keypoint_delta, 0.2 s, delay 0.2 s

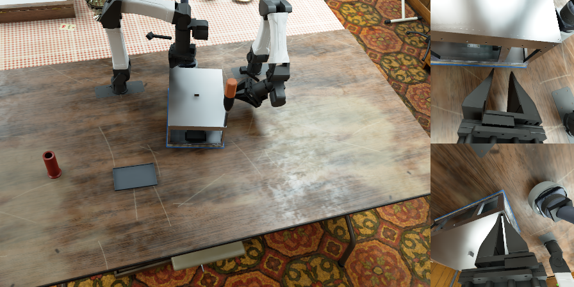R -69 1174 1331, 2 100 0, 15 0 99, 5. L 182 1239 1266, -73 68 7, 10 0 100, 32. Camera 2071, 7 78 63, 100 -9 0

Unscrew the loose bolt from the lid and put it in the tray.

R501500501514500510481500493 L500500500500500500500500500
